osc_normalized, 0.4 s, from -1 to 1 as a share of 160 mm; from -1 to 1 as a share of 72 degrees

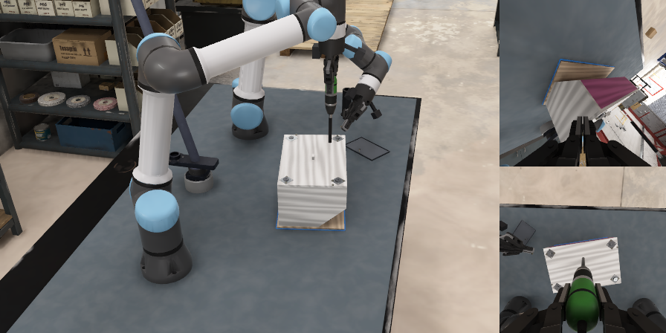R 459 9 419, 0 -1 -100, 2 -100 1, 35. L 478 234 171, -31 -78 -54, 60 -60 53, 2. Camera 736 -1582 1143, -28 80 -53, 95 29 -6

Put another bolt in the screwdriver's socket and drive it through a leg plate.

[-0.201, 0.381, 0.054, 0.003, -0.002, 0.161, 0.41, -0.175, -0.281, 0.147, -0.096, 0.385, 0.141, 0.99]
